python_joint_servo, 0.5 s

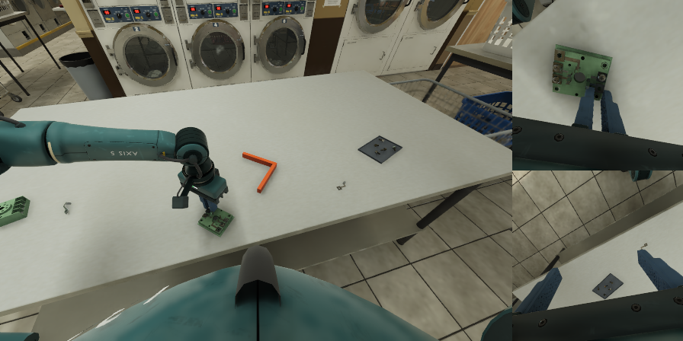R joints -5 118 21 93 119 -102 13, 369 -453 345, 0 0 -100, 0 100 0, 110. L joints 89 37 -106 110 -96 75 -136, 410 129 30, 0 0 -100, 49 87 0, 12. Torso joints 314. Base. Head 0 46. Camera 110 1 483, 69 0 -72, 1 -100 0
right.servo_j([-0.083, 2.058, 0.367, 1.621, 2.083, -1.788, 0.219])
right.gripper.move(0.110)
left.servo_j([1.552, 0.651, -1.847, 1.913, -1.683, 1.300, -2.371])
left.gripper.move(0.012)
torso.move(0.314)
base.move(0.000, 0.000, 0.000)
head.move(0.006, 0.804)

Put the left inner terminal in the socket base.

left.servo_j([1.547, 0.647, -1.848, 1.906, -1.684, 1.298, -2.371])
left.gripper.move(0.009)
